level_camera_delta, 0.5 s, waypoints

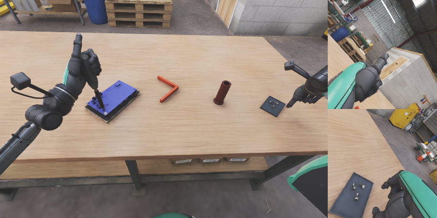R 566 453 440, 0 100 0, 79 0 61, 30, tips 17 20 122, 15 85 128, 7 44 74, -10 41 66, -22 39 59. L -159 246 403, 87 -15 47, 49 15 -86, 0, tips 67 -95 80, 22 -42 78, 5 -37 74, -11 -36 71, -29 -44 75. Base. Head -18 42. Camera 520, 3 76 65, 100 -4 0

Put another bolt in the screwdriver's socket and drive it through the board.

R500500500500500500539t498472502i500517496m500500500r500500500l500500500 L500500500500500501501t498500500i500500497m500498496r500499496l500500499
